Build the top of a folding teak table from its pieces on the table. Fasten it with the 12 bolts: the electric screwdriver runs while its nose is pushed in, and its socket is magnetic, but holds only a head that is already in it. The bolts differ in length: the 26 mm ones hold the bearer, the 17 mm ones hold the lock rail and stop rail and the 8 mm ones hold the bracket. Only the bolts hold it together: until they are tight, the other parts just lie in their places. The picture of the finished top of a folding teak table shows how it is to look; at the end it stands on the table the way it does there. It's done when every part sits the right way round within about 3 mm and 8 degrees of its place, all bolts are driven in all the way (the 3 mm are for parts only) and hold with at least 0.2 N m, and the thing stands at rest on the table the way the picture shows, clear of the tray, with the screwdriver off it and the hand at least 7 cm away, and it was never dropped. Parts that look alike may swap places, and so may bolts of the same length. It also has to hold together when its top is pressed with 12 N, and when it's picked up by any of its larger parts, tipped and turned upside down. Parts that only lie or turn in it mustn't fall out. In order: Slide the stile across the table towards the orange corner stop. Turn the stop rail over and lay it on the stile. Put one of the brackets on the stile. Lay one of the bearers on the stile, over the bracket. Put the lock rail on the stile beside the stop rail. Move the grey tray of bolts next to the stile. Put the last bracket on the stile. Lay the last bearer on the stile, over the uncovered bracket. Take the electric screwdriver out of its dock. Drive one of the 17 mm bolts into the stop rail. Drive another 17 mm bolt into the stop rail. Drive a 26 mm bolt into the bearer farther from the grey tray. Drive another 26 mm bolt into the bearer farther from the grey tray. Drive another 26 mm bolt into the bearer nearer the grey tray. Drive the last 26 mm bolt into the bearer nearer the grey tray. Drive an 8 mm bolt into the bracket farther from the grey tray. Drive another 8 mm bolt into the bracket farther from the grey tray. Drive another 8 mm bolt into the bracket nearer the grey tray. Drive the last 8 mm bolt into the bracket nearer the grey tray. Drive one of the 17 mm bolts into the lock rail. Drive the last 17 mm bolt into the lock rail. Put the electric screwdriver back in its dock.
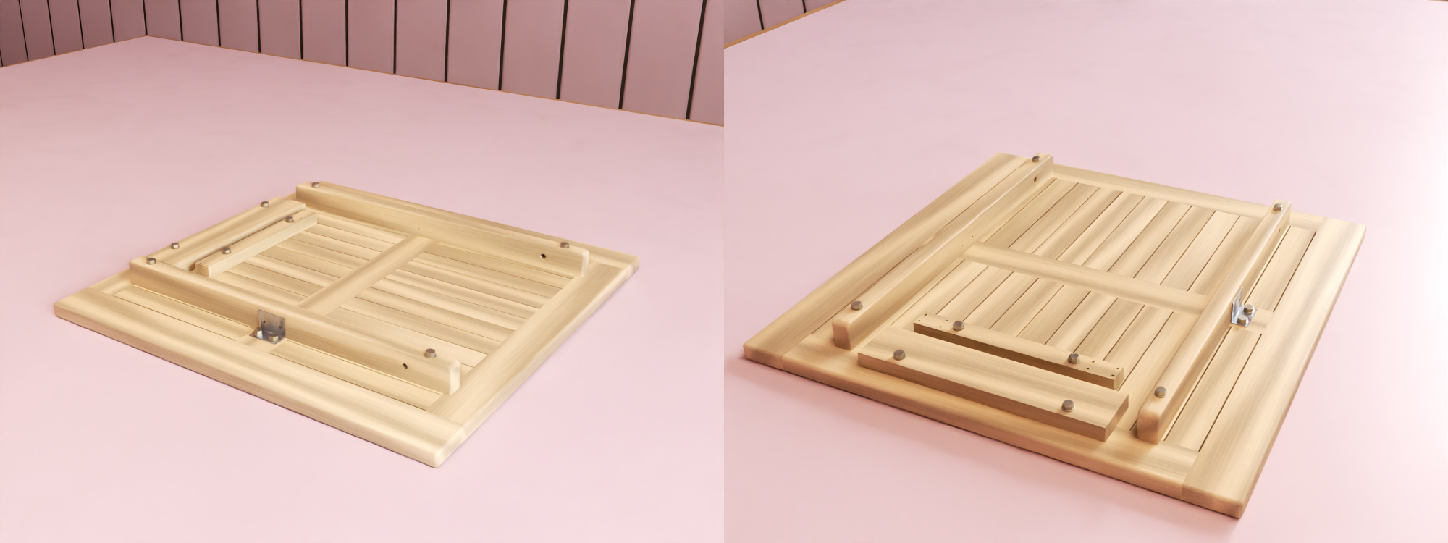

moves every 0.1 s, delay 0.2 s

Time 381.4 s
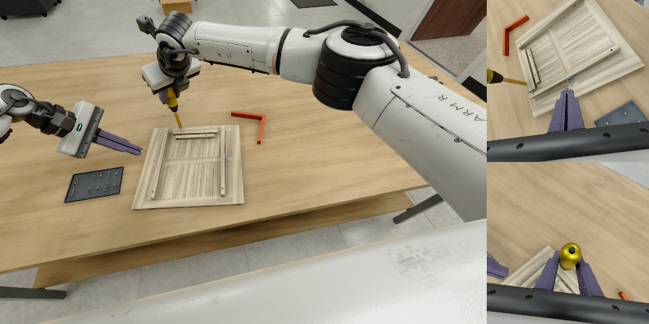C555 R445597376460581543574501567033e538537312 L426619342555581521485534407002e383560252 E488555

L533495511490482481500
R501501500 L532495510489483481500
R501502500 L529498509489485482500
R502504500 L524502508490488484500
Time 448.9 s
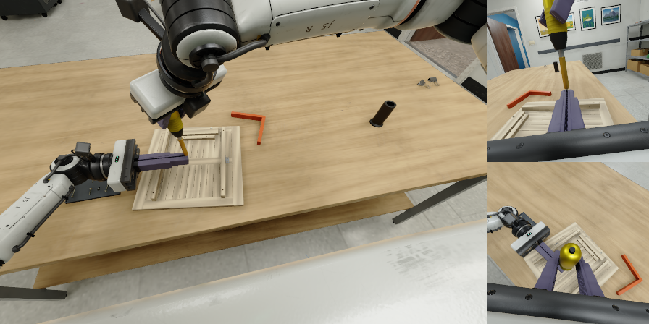C555 R463574328457580541569500572033e567515314 L466608328597510520520500402002e393584240 E488555

hold
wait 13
R500499500
R500497500499503499500
R501495500499508499500
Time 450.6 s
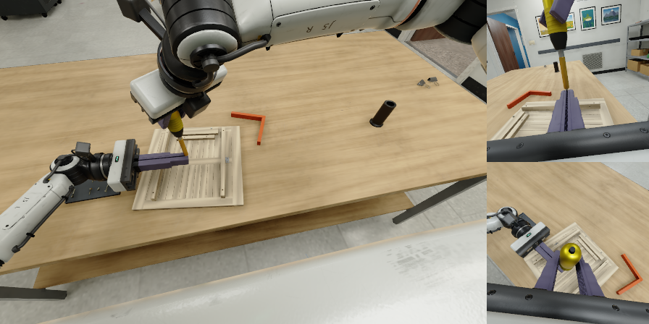C555 R463574328457580541569501572033e567515314 L466608328597510520520500402002e393584240 E488555

R501495499499516499500
R502495500499524499500
R502495501500527500500
R502496501501527500500
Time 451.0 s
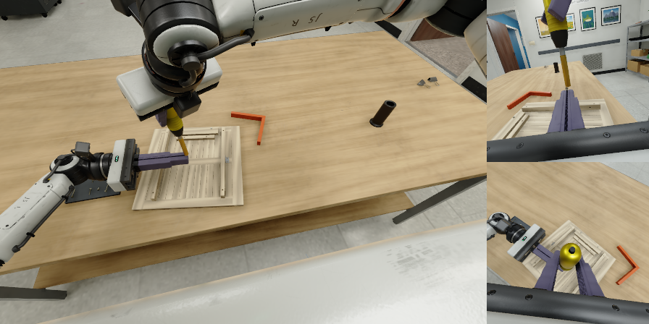C555 R464573328463582544578501563033e562513313 L466607328598509520520500402002e393584240 E488555

R502496501502524500500
R501496500502520501500
R500497499501511501500
hold
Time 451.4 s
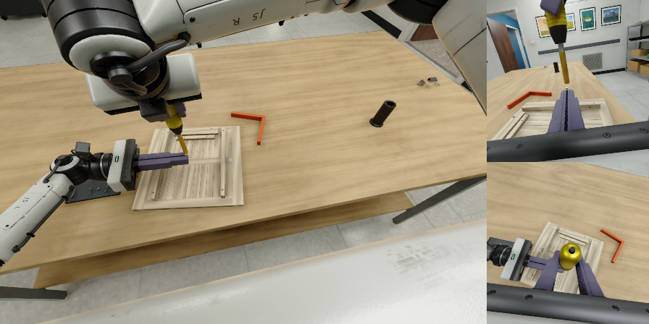C555 R465571329486581557597500524033e548509311 L466608328597509520520500402002e393584240 E488555

hold
R500499500
hold
hold
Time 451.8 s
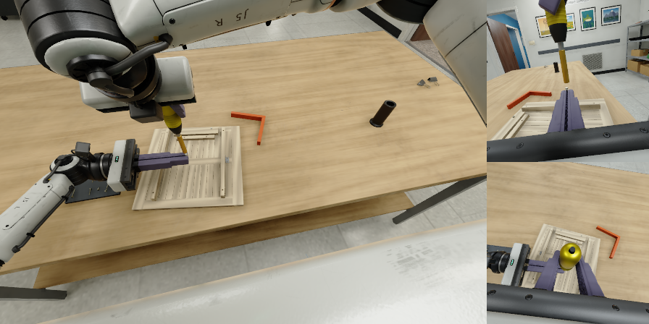C555 R465571329489581558598501518033e545508310 L466608327597509520520500402002e393584240 E488555

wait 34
R500502500
R501506501
R500507501
R500504500
R500502499
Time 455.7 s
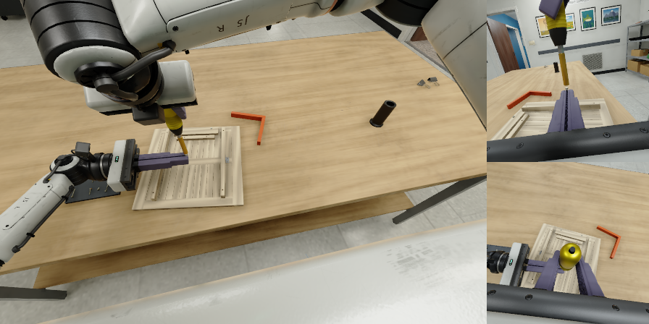C555 R465573329489581558598501518033e545509310 L466608328597509520520500402002e393584240 E488555

R501501498
R500500499
R498500499
R497500501
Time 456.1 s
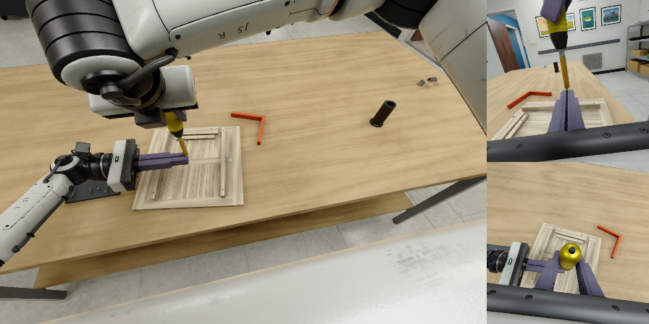C555 R465574329489581558598501518033e545510310 L466608327597509520520500402002e393584240 E488555

R499500503
R502500502
R503500500
R502500499
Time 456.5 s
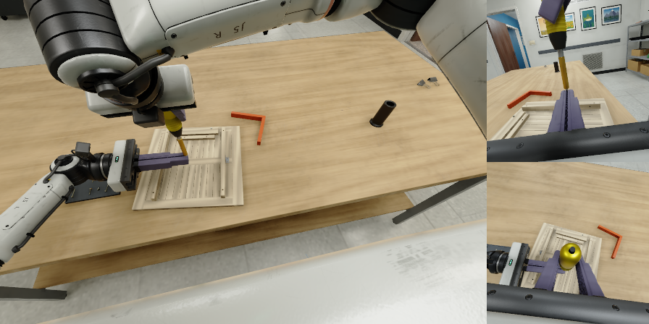C555 R464574330489581558598501518033e544510310 L466608328597510520521500402002e393584240 E488555

R501500498
hold
R500500500
R499500500500492499500
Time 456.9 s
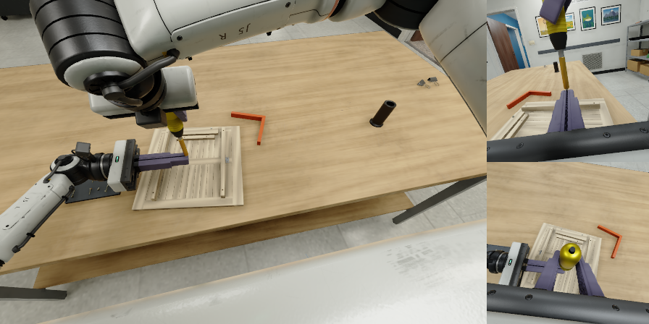C555 R465574329488581558598501518033e545510310 L466608327597510520520500402002e393584240 E488555

R498500500500480500500
R498499500500474500500
R499499500500473500500
R498499499500473500500
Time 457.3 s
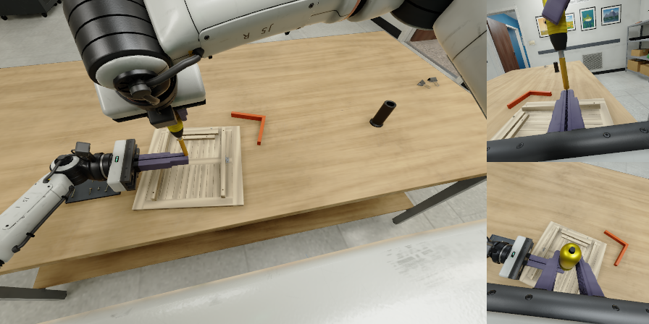C554 R464574329477581555593501537033e550510311 L466608328597509520520500402002e393584240 E488555

R498499498500473500500
R498499498501473499500e528506501
R498499498501472500500
R498500498500472500500
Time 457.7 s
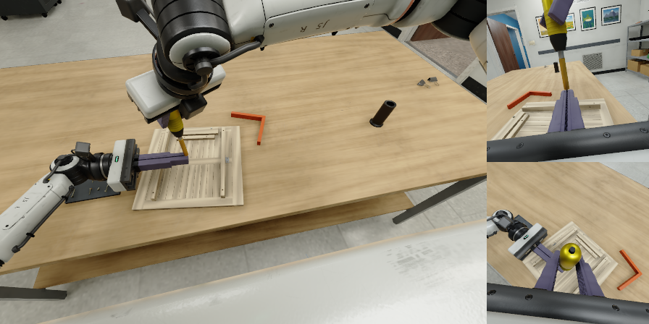C555 R464574329459581543574502567033e565514314 L466608328597509520520500402001e393584240 E488555

R499500498500473500500
R499500499501490500500
R500500501501512500500
R500499501501524499500
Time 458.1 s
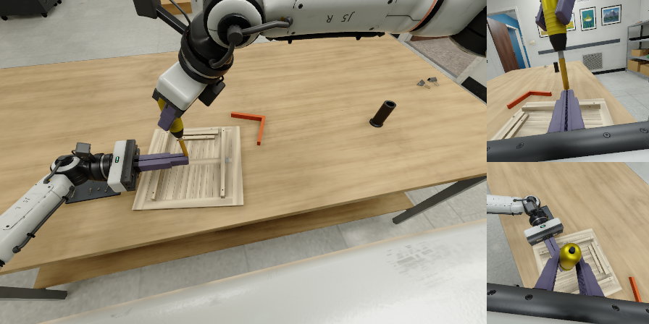C555 R463575328445581522538502592033e575519314 L466608327597509520521500402002e393585240 E488555

R501499502500527500500
R501500502500520501500
hold
hold
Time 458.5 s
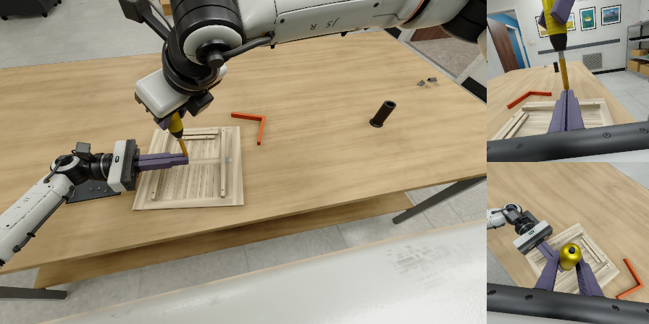C555 R463575328456581539567501575033e568515314 L466608328597509520520500402001e393585240 E488555

R500499500
hold
hold
hold
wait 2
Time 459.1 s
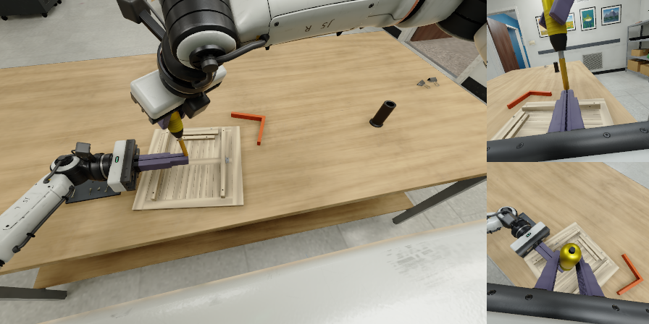C555 R463575329457581540569501572033e567514314 L466608328597509520520500402001e393585240 E488555

hold
hold
hold
hold
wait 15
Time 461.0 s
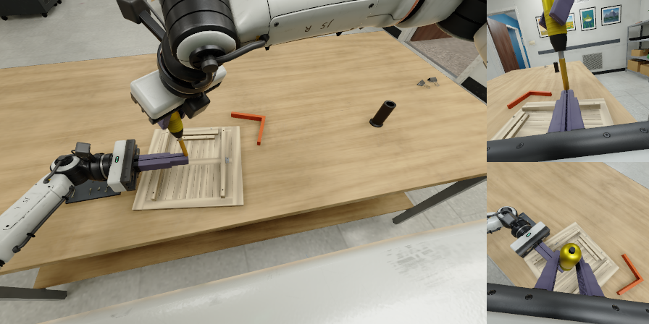C555 R463575328457581540569501572033e566514314 L466608328597509520520500402001e393585240 E488555

hold
hold
hold
hold
hold
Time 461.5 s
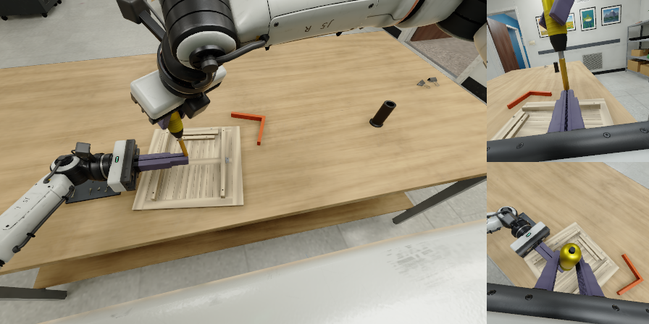C555 R463575328457581540569501572033e566514314 L466608328597509520520500402002e393585240 E488555

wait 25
L501500500500500500514
L501500500500500500508
R500500499
R499500499500500500500
hold
hold
hold
R501499500
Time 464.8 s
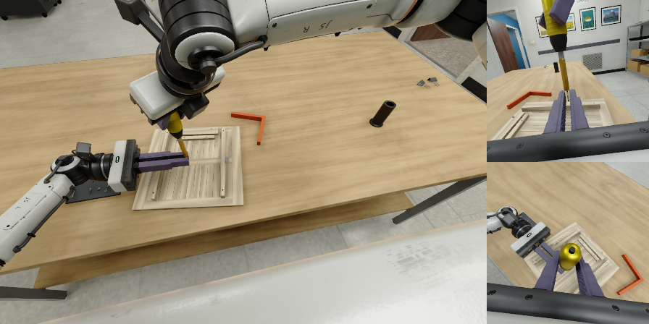C555 R463575328457581540569501572033e566514314 L467608328597509520520500402009e393585240 E488555

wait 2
R501499499
L498500499
L496500499
R500499501 L490499498501500501500
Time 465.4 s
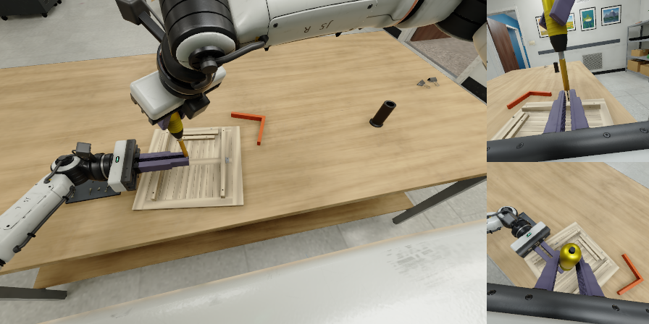C555 R463575328457581540569501572033e566514314 L466608328597509520520500402009e393585240 E488555

R501499502 L481499497502500502500
R506501510 L476501496505501507500
R512504523500501500500 L476504497510502514500
R517507536500502500500 L478506498514504519500
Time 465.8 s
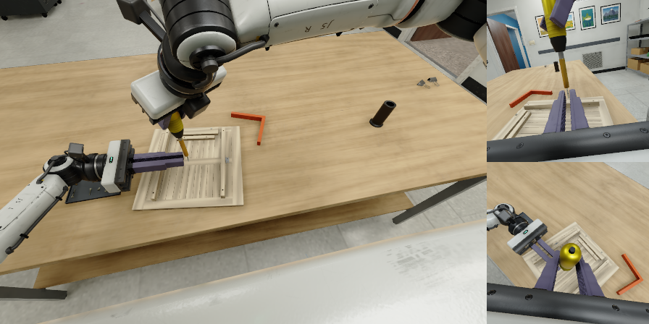C555 R463575329457581540569501572033e567514314 L462608327597510521520502402009e391583239 E488555

R519509544500503500500e518507500 L478508498515506521500
R521509546501503500500 L477509497515507522500
R522509545501502500500 L476509498515508522500
R521509546501502500500 L475509498514509522500
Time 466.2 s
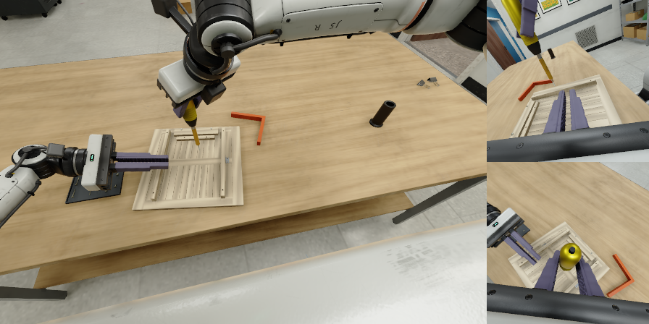C555 R470578343458581541571501571033e573518314 L452611325593531519512524404009e386577238 E488555

R520507548500503501500 L475508497513511522500
R517507542 L475507496513512522500
R512510531501502500500 L474507497512513522500
R507512518 L474507497511514521500
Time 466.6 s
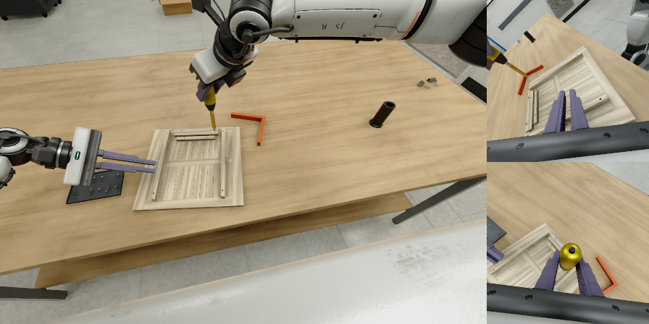C555 R479583363459581542573501568033e578523314 L441615324581557517487545412009e381570237 E488555

R503513506 L473506497510515521500
R501510501 L474506496509516521500
R501506499 L474505496507517521500
R501502499 L474506496506518520500
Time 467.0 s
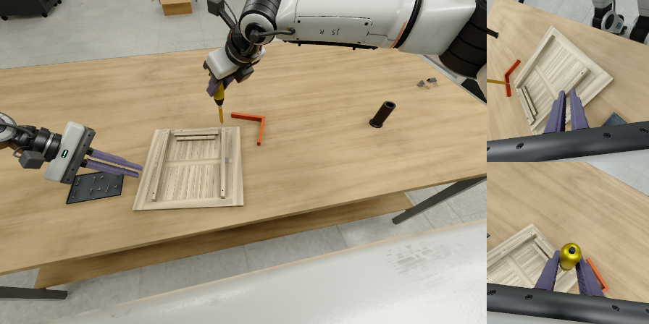C555 R483588373460580544574501567033e578527314 L429618323562577513454550426009e378565238 E488555

L474507497505519520500
L474507497504519520500
L474505498503519520500
L474504498501520520500
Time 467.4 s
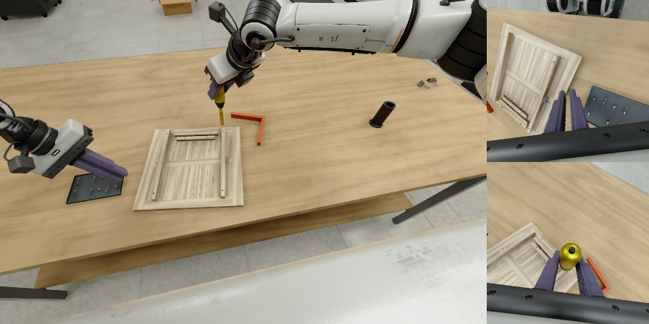C555 R483590373460580544574501567033e579527314 L418621321539592508423537448009e378560241 E488555

L474504497499520519500
L477507497499517516500
L483510498499513513500
L490514499499508508500
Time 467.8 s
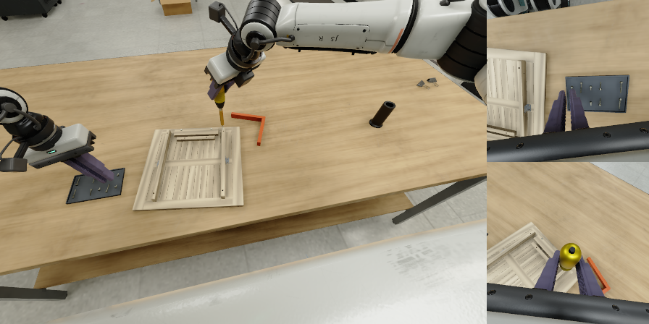C555 R483590372460581544574501567033e579527314 L406623320512599502404512475009e378558245 E488555

L497516499
R500500500 L500514499500501501500
L500507500
L500502500
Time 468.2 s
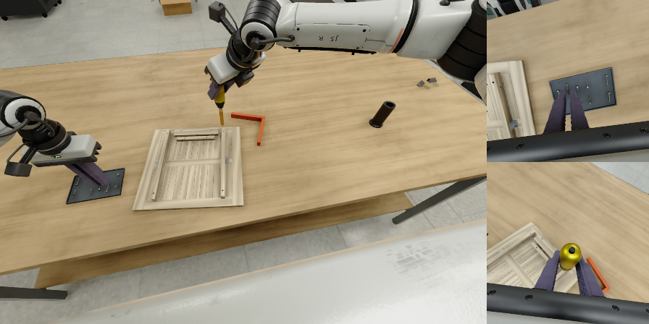C555 R483590372460580544574501567033e579527314 L401629320500600500401500488009e379558246 E488555

hold
hold
hold
hold
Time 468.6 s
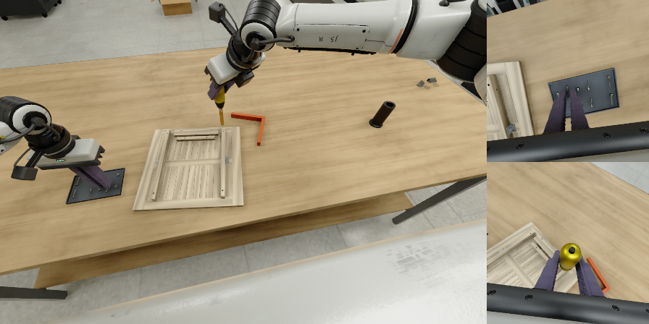C555 R483590373460580544574501567033e579528314 L401631320499600500401499489009e380559246 E488555

hold
hold
hold
hold
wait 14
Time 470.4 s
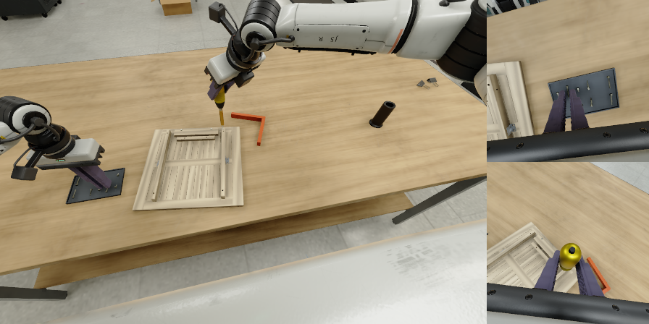C555 R483590373460580544574501567033e579528314 L401631320499600500401499489009e380559246 E488555

hold
hold
hold
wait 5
L500502500
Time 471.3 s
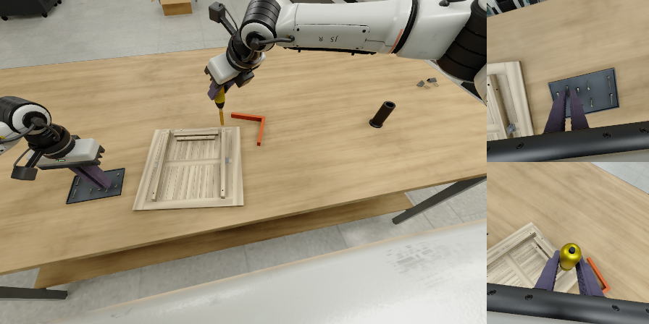C555 R483590373460580544574501567033e579528314 L401631320499600500401499489009e380559246 E488555

R500500500 L501508499
R500502500 L501513498
R500503500 L500511499
R501502500 L500506501
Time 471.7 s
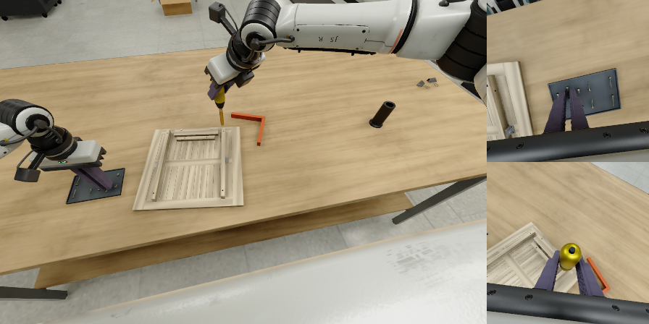C555 R483591373460580544574501567033e579528314 L402633319499600500401499489009e380559246 E488555

R501501500
R501502500 L500502501500500500497
R500502499
L500502501500500500497
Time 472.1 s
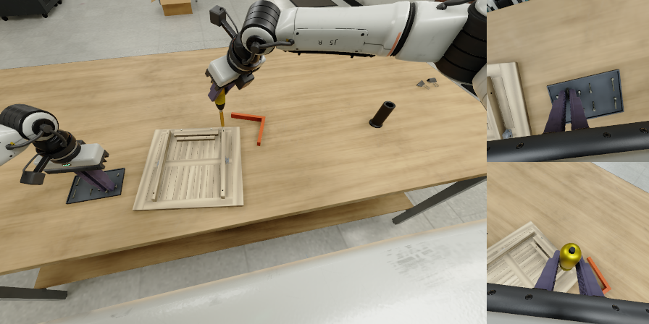C554 R483592373460580544574501567033e579528314 L401635319499600500401499489009e380561247 E488555

R500500499 L499502500500500500497
R501499499
R501499501
R500499502
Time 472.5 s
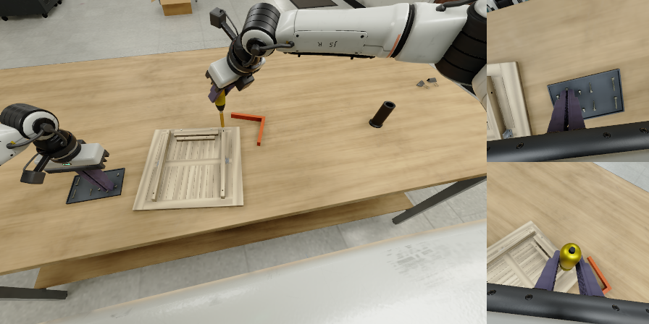C554 R483593372460580544574501567033e579529314 L402635320499600500401499489003e380561247 E488555

R498499501
hold
R500501500
R501502500
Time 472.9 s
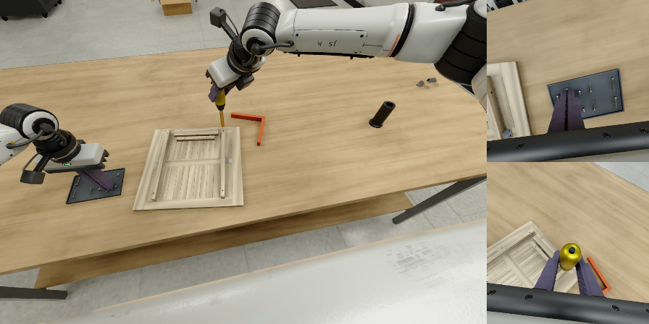C554 R483593373460580544574501567033e579529314 L401635320499600500401499489002e380561247 E488555

hold
hold
hold
hold
hold
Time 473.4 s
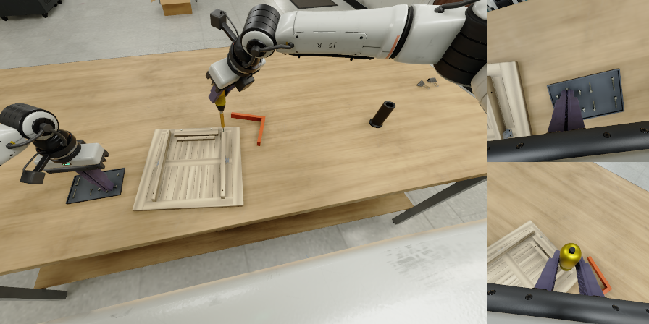C554 R483593373460580544574501567033e579529314 L401635320499600500401499489002e380561247 E488555

hold
hold
hold
hold
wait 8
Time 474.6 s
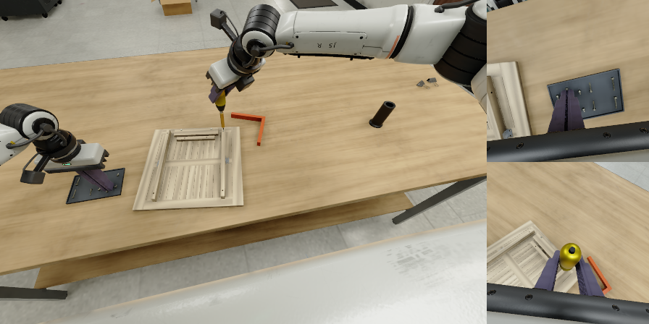C554 R483593373460580544574501567033e579529314 L401635320499600500401499489002e380561247 E488555

hold
hold
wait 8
R500501500 L499497500
R500506500 L499486500
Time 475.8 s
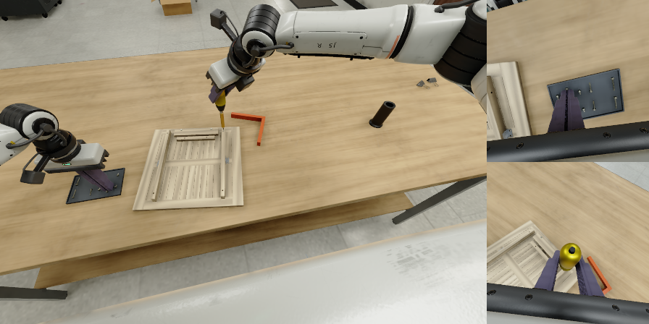C554 R483593373460580544574501567033e579529314 L401635320499600500401499489002e380561247 E488555

R500508500 L503476501500497498500
R500505500 L509473503500493495500
R500502499 L516478506499488491500
R499501498 L524489509497482487500
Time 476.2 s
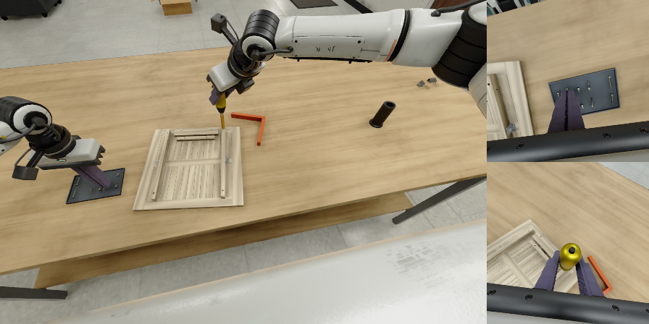C555 R483595373460581544574501567033e579530314 L402631320499600500401500488002e380559247 E488555

L529496511495478485500
R501500499 L530498511494478484500
R503500500 L528498511494478484500
R502500502 L527498512493478484500
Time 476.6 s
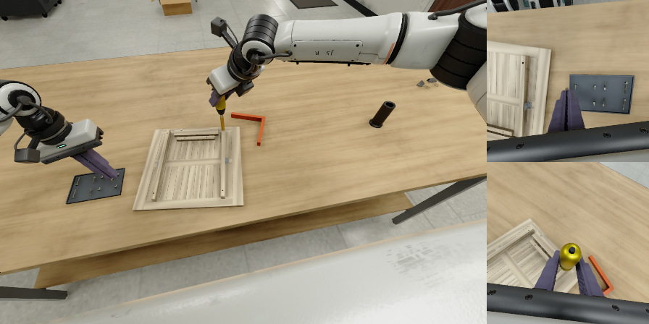C555 R483597372460580544574501567033e578531314 L411623324518598498409516463002e382559250 E488555

R499499503 L528498512491479485500
R497499500 L529498512490479485500
R498500498 L529497512489480485500
R500500497 L528497512487481485500
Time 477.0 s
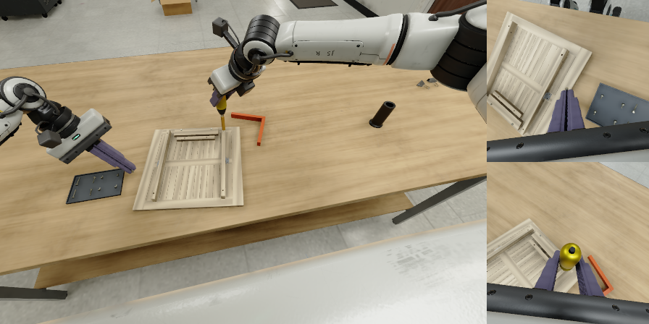C555 R483597373460581544574501567033e579531314 L424622329541591497432529433002e386562255 E488555

L528498512486481485500
R503499500 L528497512485482485500
R502499501 L528497513484483485500
R500500502 L528496513483484485500
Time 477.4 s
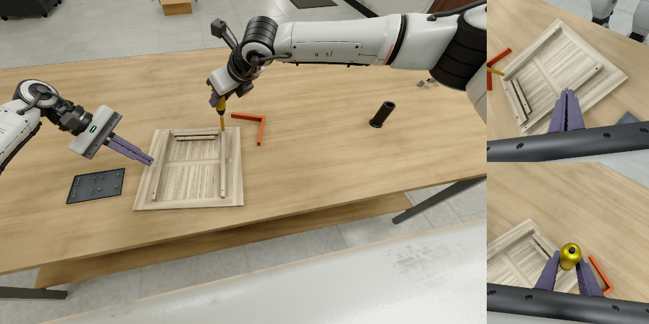C555 R483597372460580544574500567033e578531314 L436621334562578495462525411002e393566261 E488555

R498500501 L525499511484486487500
R498500499 L519503508488489490500
L512510505492493494500
R500501500 L504517502
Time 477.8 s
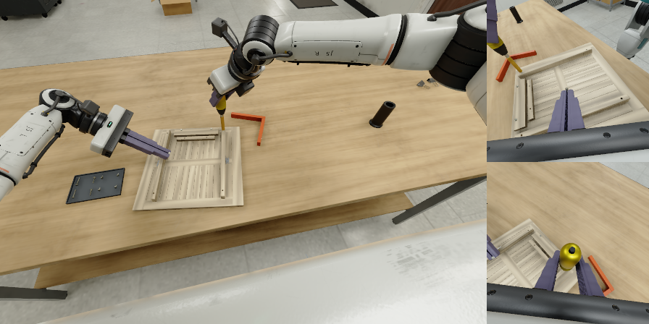C555 R483597373460580544574501567033e578531314 L448620339579561495488507401002e402568268 E488555

R501502500 L501519500
R501505500 L500518500500500500500
R501506500 L500515501
R501505500 L500510501
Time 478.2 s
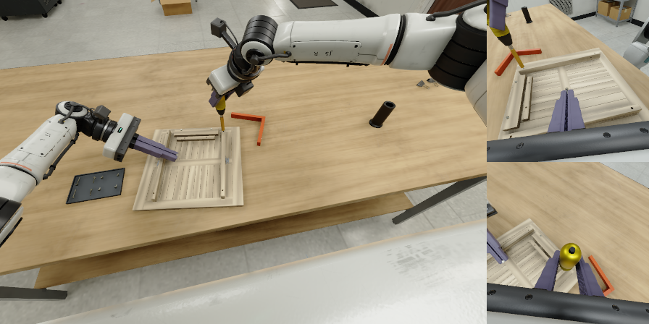C554 R483597373460580544574501567033e578531314 L451626341582556495494500400002e408569271 E488555

L500506500
L501504500
R501504500
hold
